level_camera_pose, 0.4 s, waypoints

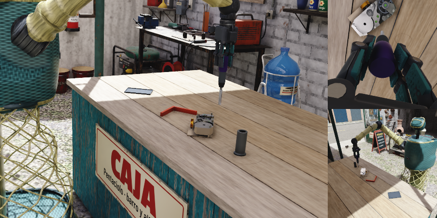R 268 336 1763, 0 100 0, 87 0 49, 35. Base. Camera 643, 2 30 95, 100 -6 0
R567584691500600500587500549035 B500500500

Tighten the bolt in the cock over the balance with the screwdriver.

R563591707499600500571501570025
